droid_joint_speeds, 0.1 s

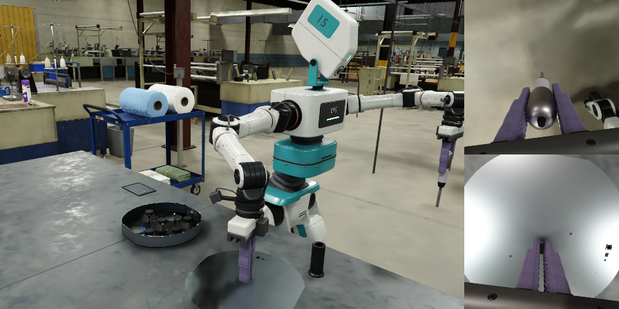R joints 69 88 -76 57 -87 83 -46, 326 -722 880, -1 0 -100, -26 97 0, 7. L joints 101 34 -91 82 -82 96 43, 528 189 1004, 1 0 -100, -9 -100 0, 36. Torso joints 357. Base. Camera 829 -1350 1409, -64 72 -27, 74 67 3

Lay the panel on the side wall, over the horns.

[0.00, -0.01, 0.00, -0.02, 0.00, 0.00, -0.01, 1.00, 0.00, -0.01, 0.00, -0.01, 0.00, 0.00, 0.00, 1.00, 0.000, -0.245, 0.000, 0.01]
